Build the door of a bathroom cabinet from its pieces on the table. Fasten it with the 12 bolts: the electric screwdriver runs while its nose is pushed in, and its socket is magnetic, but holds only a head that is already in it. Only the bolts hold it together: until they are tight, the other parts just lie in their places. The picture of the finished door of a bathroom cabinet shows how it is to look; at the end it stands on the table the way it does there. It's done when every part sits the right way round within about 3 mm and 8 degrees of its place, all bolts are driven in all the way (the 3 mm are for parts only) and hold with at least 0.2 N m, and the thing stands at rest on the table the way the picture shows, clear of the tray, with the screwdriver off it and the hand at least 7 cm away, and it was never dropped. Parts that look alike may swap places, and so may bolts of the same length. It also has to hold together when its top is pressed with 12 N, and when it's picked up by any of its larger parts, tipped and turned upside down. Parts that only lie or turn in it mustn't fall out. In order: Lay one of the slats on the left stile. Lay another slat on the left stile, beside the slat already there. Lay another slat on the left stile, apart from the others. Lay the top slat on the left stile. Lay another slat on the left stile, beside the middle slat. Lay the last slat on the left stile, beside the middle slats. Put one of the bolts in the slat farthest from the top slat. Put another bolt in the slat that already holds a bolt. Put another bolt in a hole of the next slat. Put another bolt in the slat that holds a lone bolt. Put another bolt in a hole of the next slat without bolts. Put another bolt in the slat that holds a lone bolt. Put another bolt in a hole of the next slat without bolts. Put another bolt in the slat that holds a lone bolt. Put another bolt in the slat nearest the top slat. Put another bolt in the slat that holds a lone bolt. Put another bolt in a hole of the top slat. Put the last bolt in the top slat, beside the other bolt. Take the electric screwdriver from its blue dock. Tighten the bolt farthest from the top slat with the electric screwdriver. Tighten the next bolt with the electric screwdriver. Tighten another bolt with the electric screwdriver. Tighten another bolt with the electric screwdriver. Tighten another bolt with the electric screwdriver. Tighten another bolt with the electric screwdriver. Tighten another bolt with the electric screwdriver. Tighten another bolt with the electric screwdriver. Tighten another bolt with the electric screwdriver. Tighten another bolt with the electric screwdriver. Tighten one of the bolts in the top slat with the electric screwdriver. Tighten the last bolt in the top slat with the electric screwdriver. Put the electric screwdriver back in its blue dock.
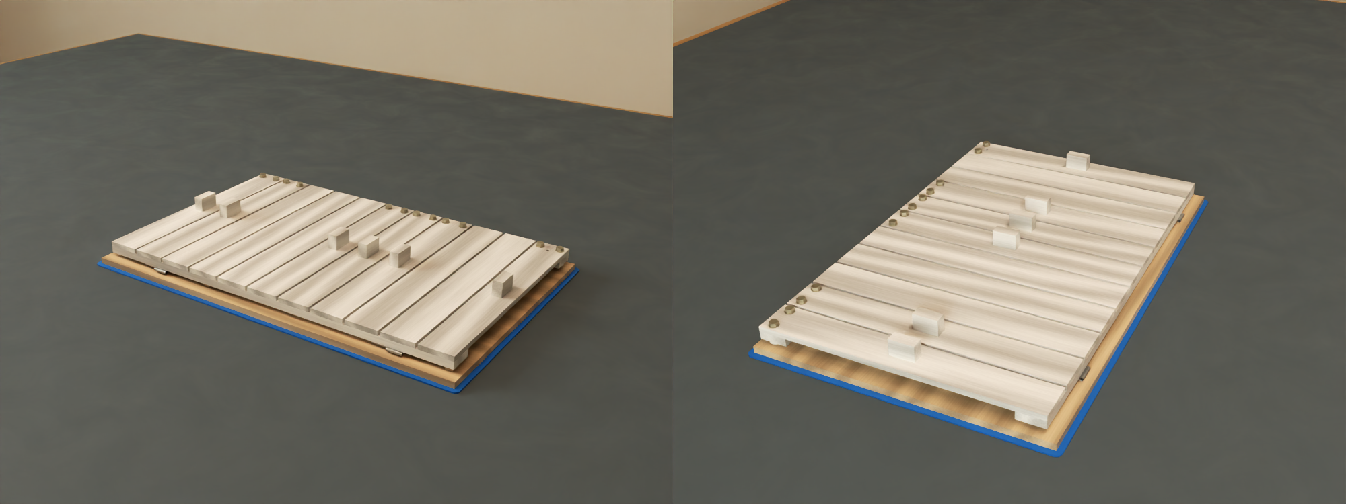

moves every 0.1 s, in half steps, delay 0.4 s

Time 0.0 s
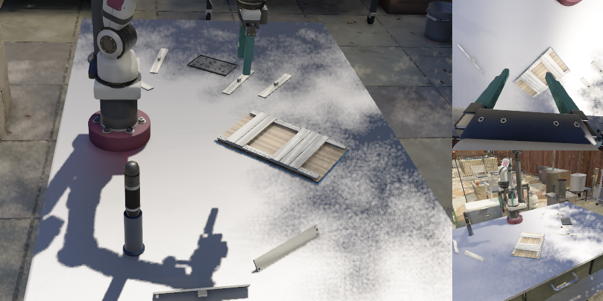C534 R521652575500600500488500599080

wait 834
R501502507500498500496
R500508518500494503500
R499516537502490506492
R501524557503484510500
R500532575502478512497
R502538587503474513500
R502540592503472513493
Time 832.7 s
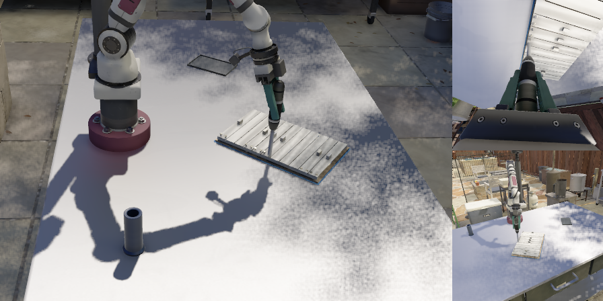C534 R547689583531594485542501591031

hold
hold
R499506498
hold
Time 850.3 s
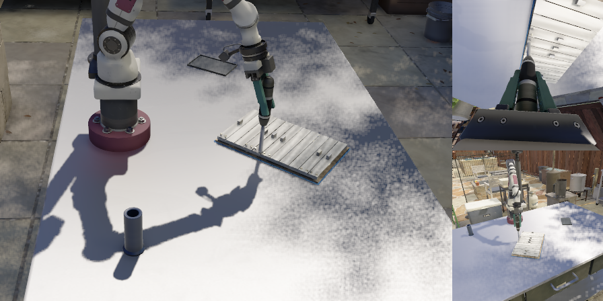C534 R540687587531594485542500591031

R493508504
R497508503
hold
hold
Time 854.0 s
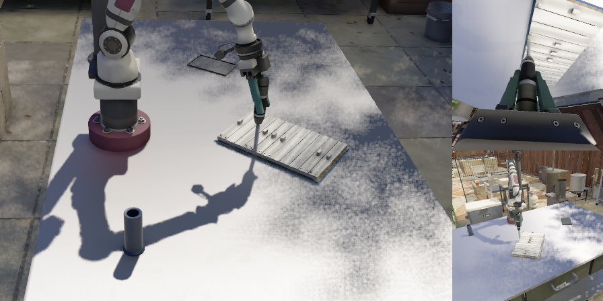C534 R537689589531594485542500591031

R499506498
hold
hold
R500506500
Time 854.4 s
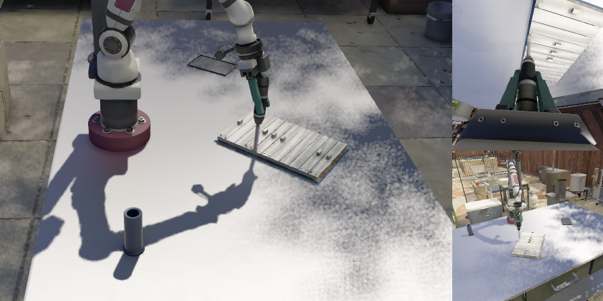C534 R537689589531594485542500591031

hold
hold
R499506498
hold
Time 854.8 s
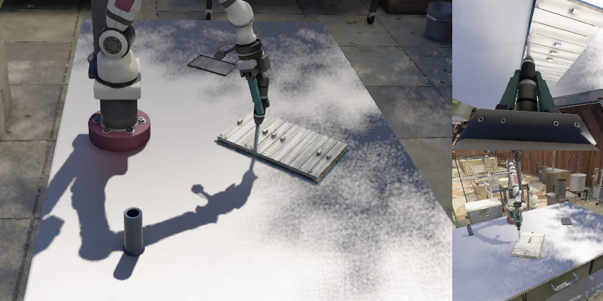C534 R537689589531594485542500591031

hold
R500506500
hold
hold
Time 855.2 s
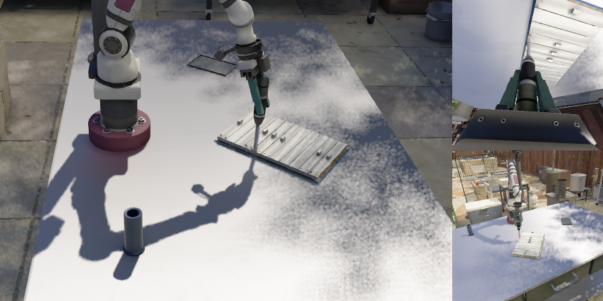C534 R537689589531594485542500591031

hold
hold
hold
hold
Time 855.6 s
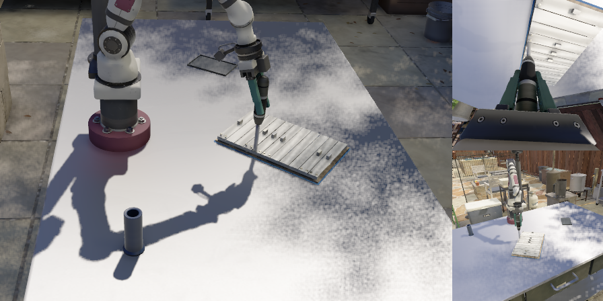C534 R537690589531594485542500591031

hold
hold
hold
hold
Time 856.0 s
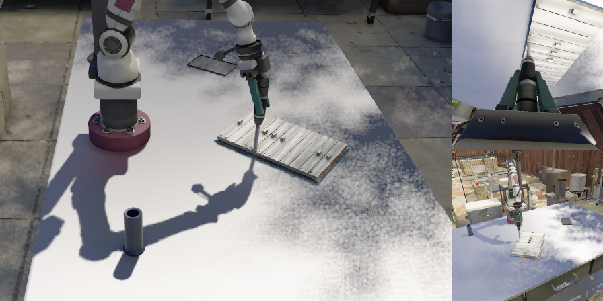C534 R537690589531594485541500591031

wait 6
R499502498
R500492500
R498484501
R495478504
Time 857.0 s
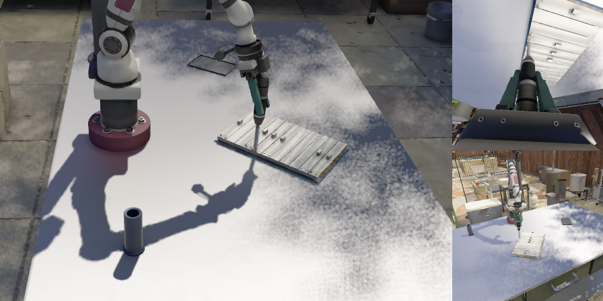C534 R537690589531594485542500591031

R491478505
R488492507
R490502506
R495508504
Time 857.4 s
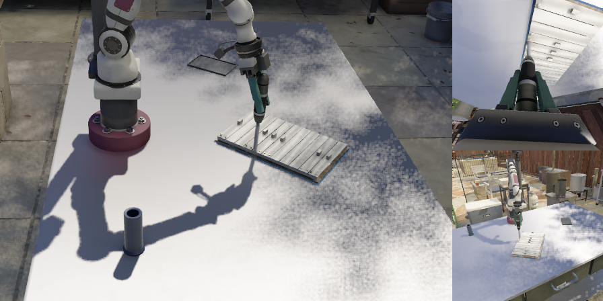C534 R537687589531594485542500591031

R498508501
R498504501
hold
hold
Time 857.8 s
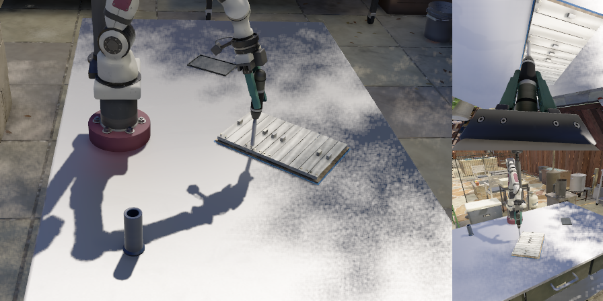C534 R535687591531594485542500591031

hold
hold
hold
hold
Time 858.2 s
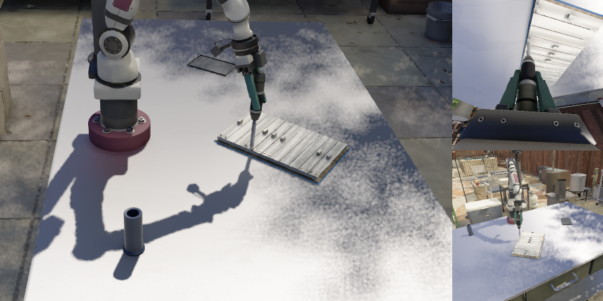C534 R535687591531594485542500591031

R500502500
R500506500
R500510500
R500510500
R500510500
R500510500
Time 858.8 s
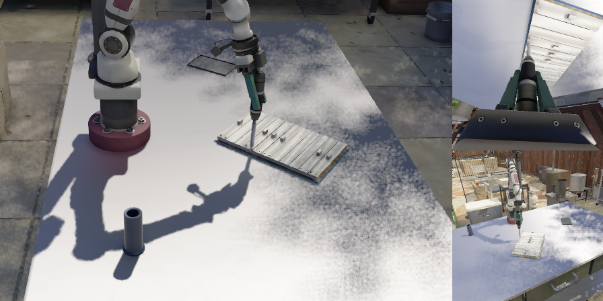C534 R535688591531594485542500591031

hold
hold
hold
hold
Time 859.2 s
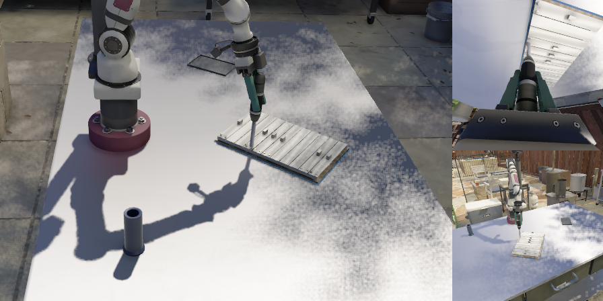C534 R535689591531594485542500591031

hold
R500508500
hold
hold
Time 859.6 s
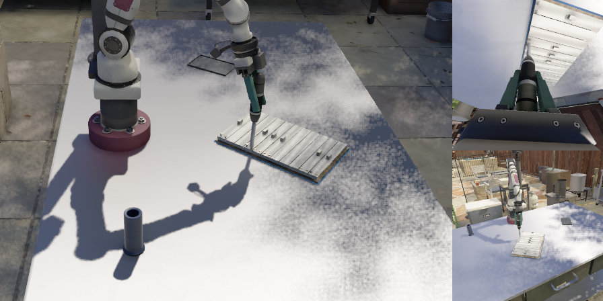C534 R535689591531594485542501591031

hold
hold
hold
hold
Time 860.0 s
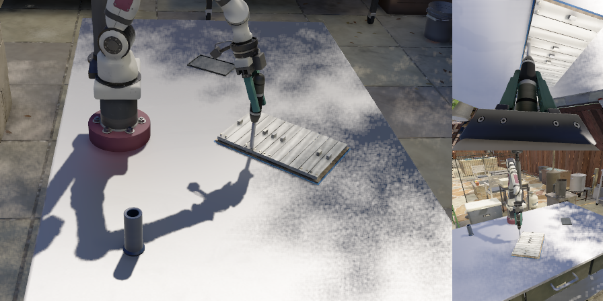C534 R535689591531594485542501591031

hold
hold
hold
hold
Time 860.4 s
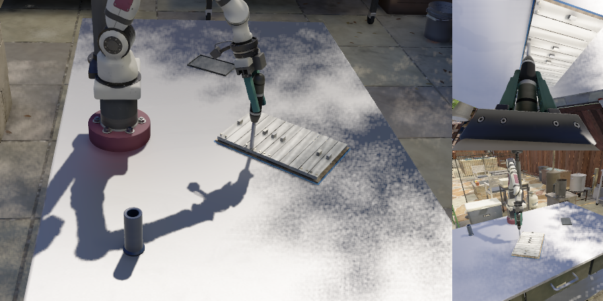C534 R535689591531594485542501591031

R500508500
hold
hold
hold
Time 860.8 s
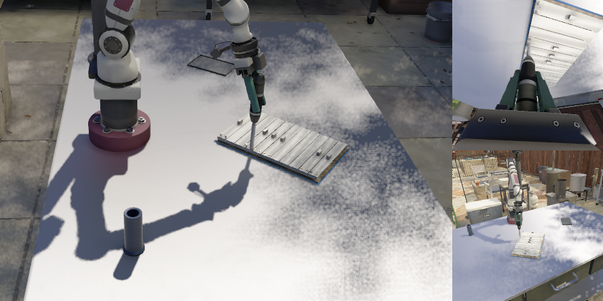C534 R535689591531594485542501591031

hold
hold
hold
hold
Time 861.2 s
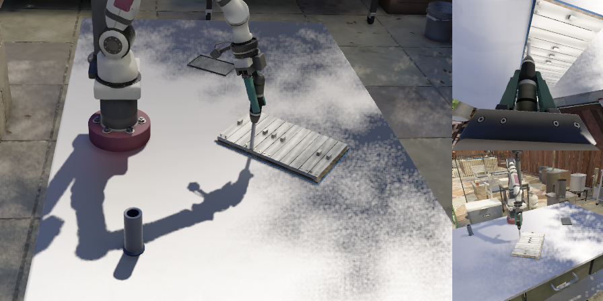C534 R535689591531594485542501591031

hold
R502506499
hold
hold
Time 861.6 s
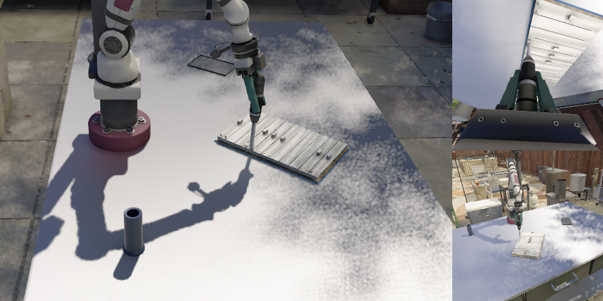C534 R535689591531594485542501591031

hold
hold
R500506500
hold
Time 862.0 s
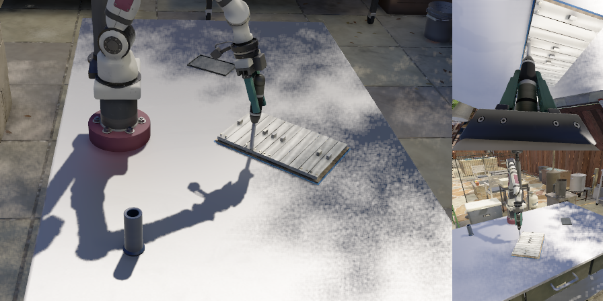C534 R535689591531594485542501591031

hold
hold
hold
hold
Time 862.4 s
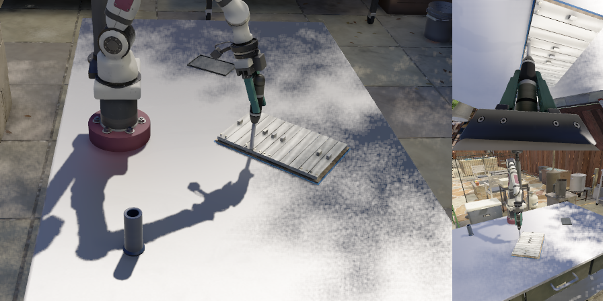C534 R535690591531594485542501591031

hold
hold
hold
hold
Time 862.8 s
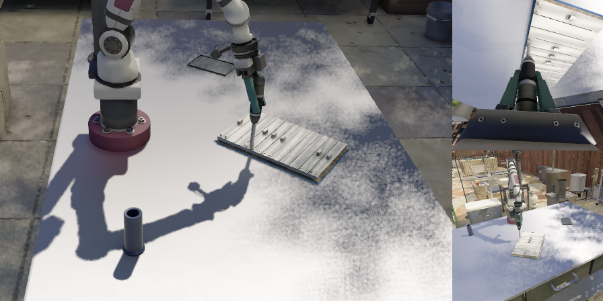C534 R535690591531594485542501591031

hold
hold
hold
hold
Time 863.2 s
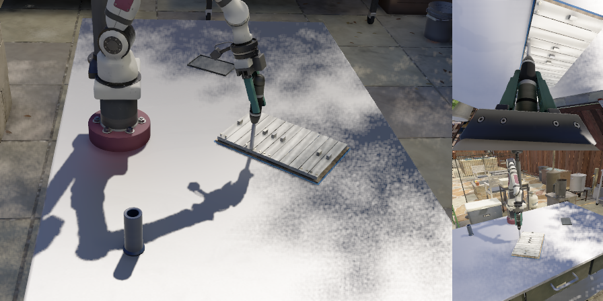C534 R535690591531594485542501591031

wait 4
R500502500
R500494500
R500486500
R498480501
R495476504
R488484510
R483494511
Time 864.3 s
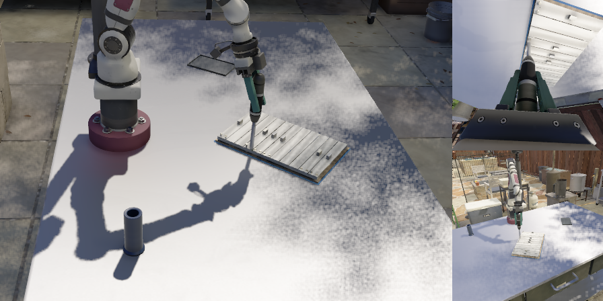C534 R535688591531594485542500591031

R486502509
R491508505500500500500
R497510503
R500506500
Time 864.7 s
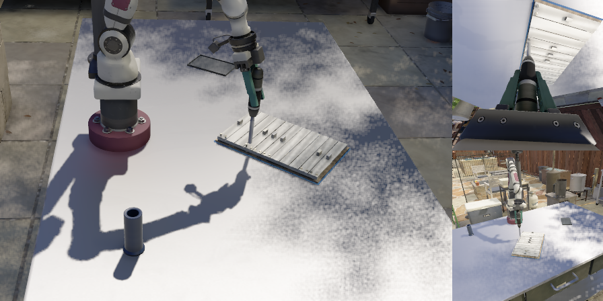C534 R533685592532594485542500591031

R500502500
hold
hold
hold
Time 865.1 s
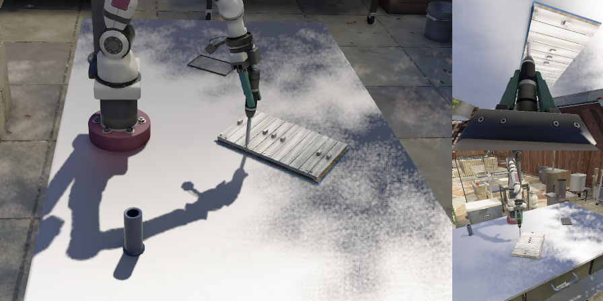C534 R532687593532594485542501591031

hold
hold
hold
R499502498
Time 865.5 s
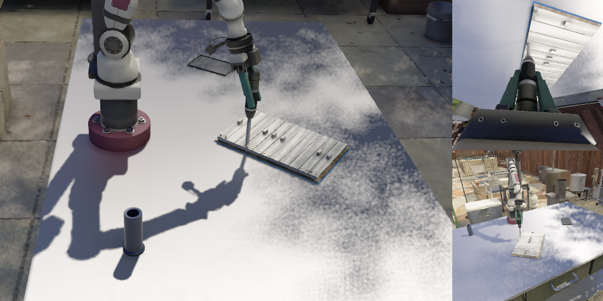C534 R532687593532594485542500591031

R497506500
R497508500
R497510500
R497512500
hold
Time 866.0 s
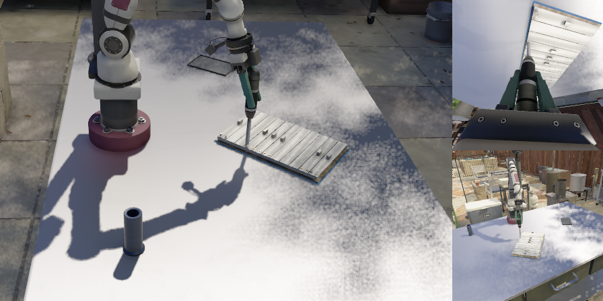C534 R531687593532594485542500591031

R500510500
hold
hold
hold
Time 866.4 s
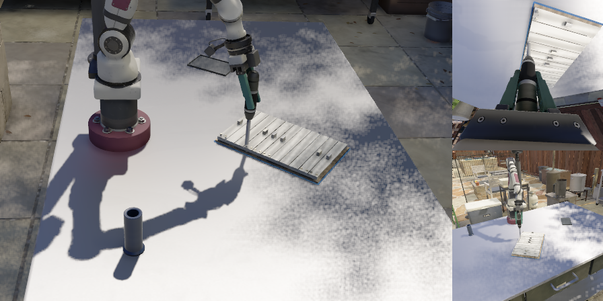C534 R531688593531594485542501591031

hold
hold
hold
hold
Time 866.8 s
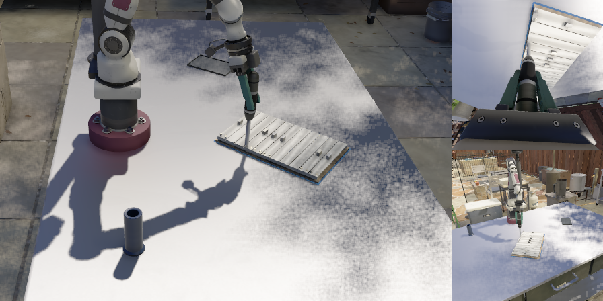C534 R531689593532594485542500591031

R500506500
hold
hold
hold
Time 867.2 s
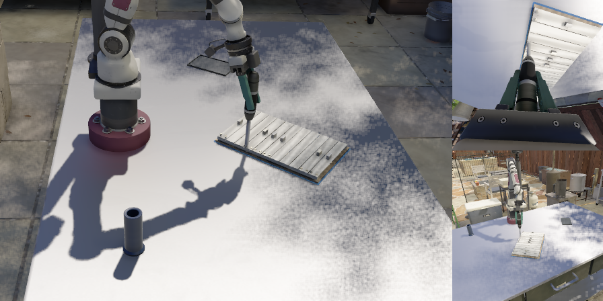C534 R531689593532594485542500591031

hold
R500506500
hold
hold
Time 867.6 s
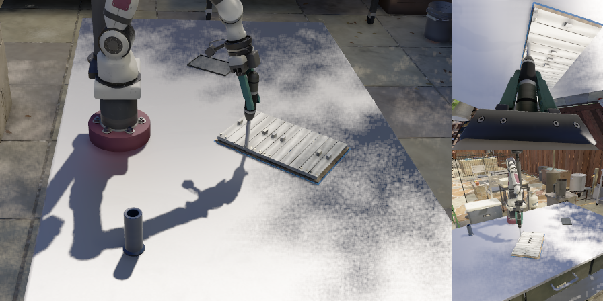C534 R531689593532594485542501591031

R500506500
hold
hold
R499506498
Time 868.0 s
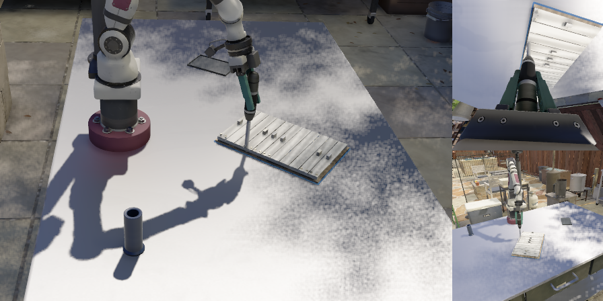C534 R531689593531594485542501591031

hold
R500506500
hold
hold
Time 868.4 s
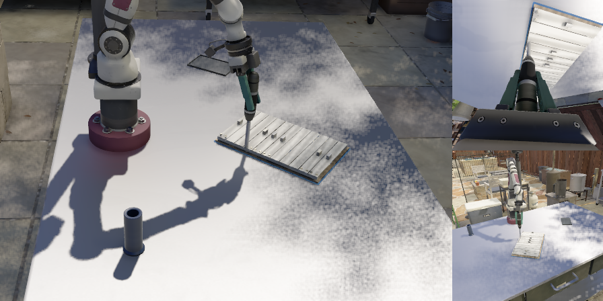C534 R531689593532594485542500591031

hold
hold
hold
R499506498
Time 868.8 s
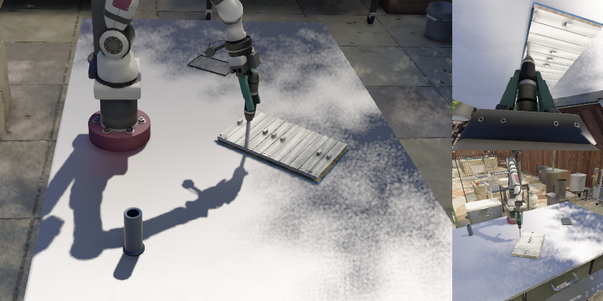C534 R531689593532594485542501591031

hold
R500506500
R500506500
hold
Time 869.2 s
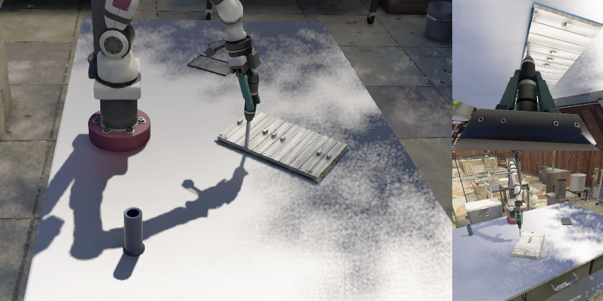C534 R531689593532594485542500591031

hold
hold
hold
hold
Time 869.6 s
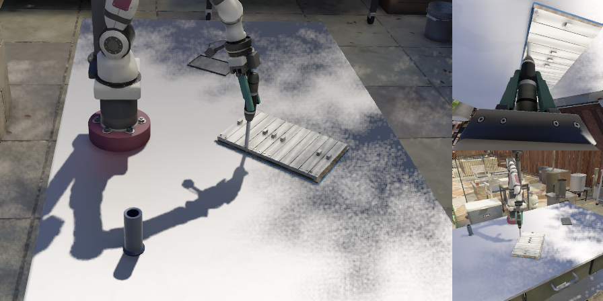C534 R531690593532594485542500591031

hold
hold
hold
hold
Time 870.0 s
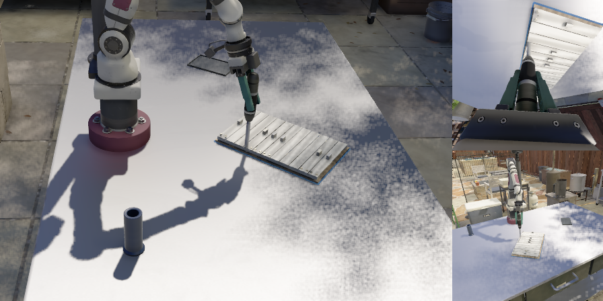C534 R531690593532594485542500591031

hold
hold
hold
hold
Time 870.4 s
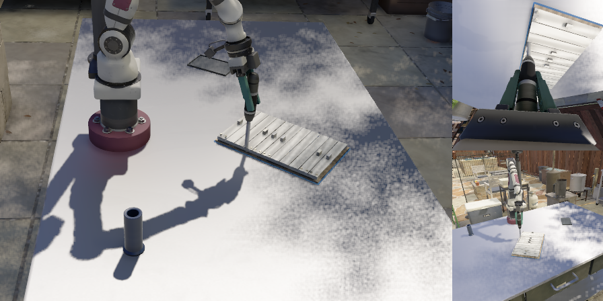C534 R531690593532594485542501591031

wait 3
R500498500
R499488498
R497478500500502500500
R497470503501508502500
R491476505503516503500
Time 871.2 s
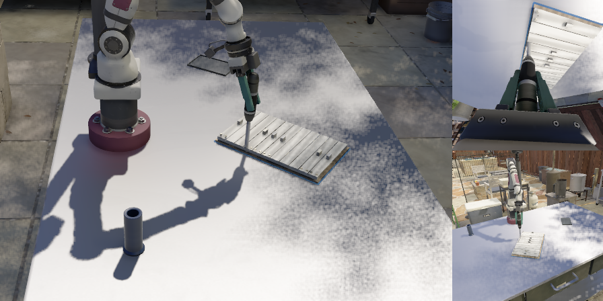C534 R531689593532594485542501591031

R485488507505524503500
R482494510505532503500
R479498512504536505500
R477498514504536505500
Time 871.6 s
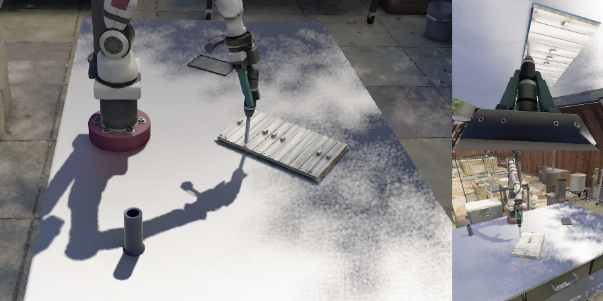C534 R531685593530594484546500589031

R476498512503538503500
R476500512501538502500
R475500513500538503500
R476498512498538501500
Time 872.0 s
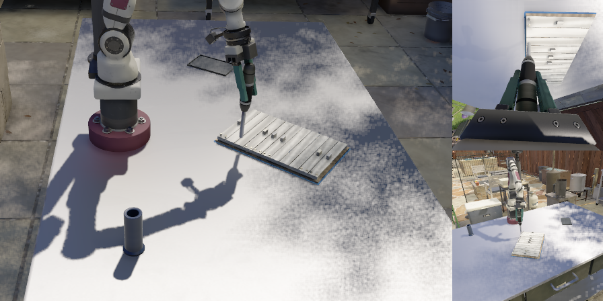C534 R526684595524595480566499575031

R477498514497538500500
R477498514497536500500
R478500511496534498500
R484502508496526498500
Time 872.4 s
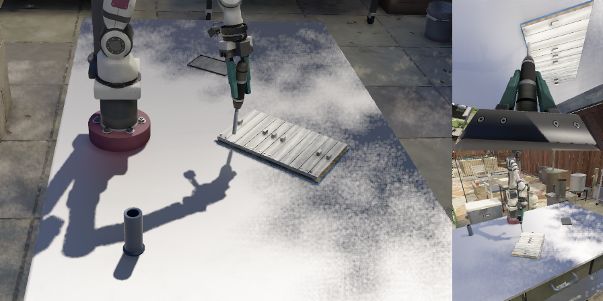C534 R520684598515595474586500551031

R490504506497518500500
R494504502497510500500
hold
R498498501500500500500
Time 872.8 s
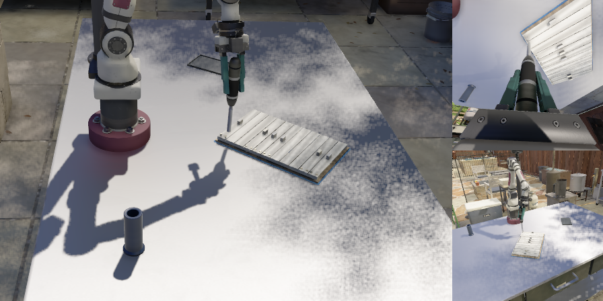C534 R516684600510594468595500530031

hold
hold
hold
hold
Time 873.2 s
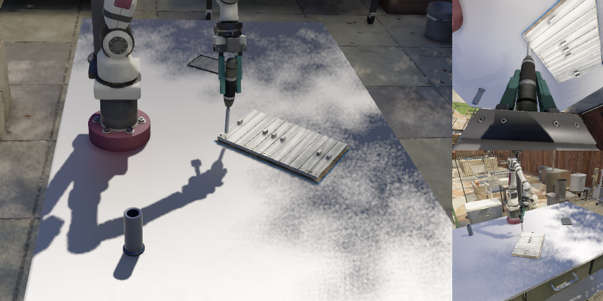C534 R515685601508594466597500524031

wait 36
R500500500
R500504500
R498508501
R497508500
R499508498
R500506500
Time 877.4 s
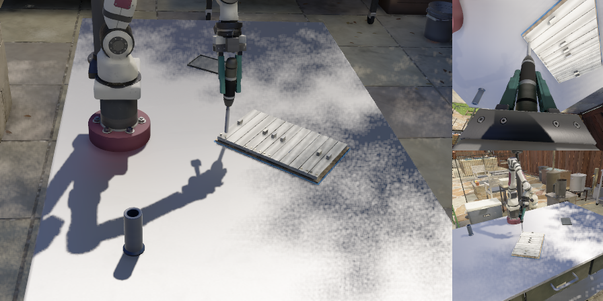C534 R515685601508594466597500524031

hold
R498500501
hold
hold
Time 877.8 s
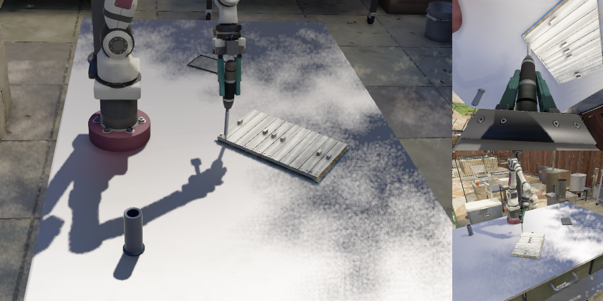C534 R515687601508594466597500524031

hold
hold
hold
hold
R500500500
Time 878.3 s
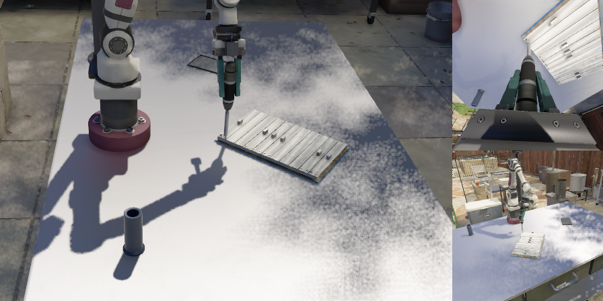C534 R514687601508594466597500524031

R500504500
R500508500
R500508500
R500508500
R500508500
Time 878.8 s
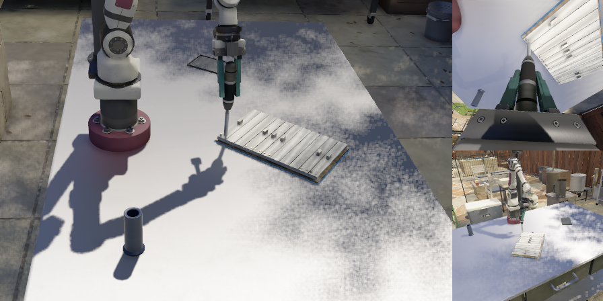C534 R514688601508594466597500524031

R500508500
hold
hold
hold
